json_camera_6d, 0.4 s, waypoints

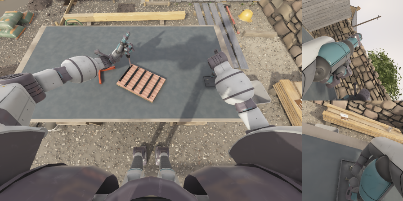R 502 -169 829, 3 21 98, 97 24 -8, 0, tips 24 44 133, 27 73 135, 9 54 92. L -101 -316 673, 85 27 -45, -42 87 -27, 0, tips 85 -117 98, 31 -46 83, 7 -42 72. Base. Head 0 68. Camera 725, 0 -38 -93
{"right": {"position": [0.502, -0.169, 0.829], "rotation": [0.251, -0.947, 0.199, 0.968, 0.240, -0.077], "gripper": 0.000, "thumb": [0.024, 0.044, 0.133], "index": [0.027, 0.073, 0.135], "middle": [0.009, 0.054, 0.092]}, "left": {"position": [-0.101, -0.316, 0.673], "rotation": [-0.315, -0.417, -0.853, -0.420, 0.867, -0.268], "gripper": 0.000, "thumb": [0.085, -0.117, 0.098], "index": [0.031, -0.046, 0.083], "middle": [0.007, -0.042, 0.072]}, "base": [0.000, 0.000, 0.000], "head": [0.002, 1.185]}

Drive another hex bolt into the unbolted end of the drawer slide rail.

{"right": {"position": [0.502, -0.169, 0.829], "rotation": [0.251, -0.948, 0.199, 0.968, 0.240, -0.077], "gripper": 0.000, "thumb": [0.024, 0.044, 0.133], "index": [0.027, 0.073, 0.135], "middle": [0.009, 0.054, 0.092]}, "left": {"position": [-0.101, -0.313, 0.675], "rotation": [-0.310, -0.414, -0.856, -0.421, 0.867, -0.267], "gripper": 0.000, "thumb": [0.083, -0.118, 0.098], "index": [0.031, -0.048, 0.079], "middle": [0.007, -0.046, 0.070]}, "base": [0.000, 0.000, 0.000], "head": [0.002, 1.185]}
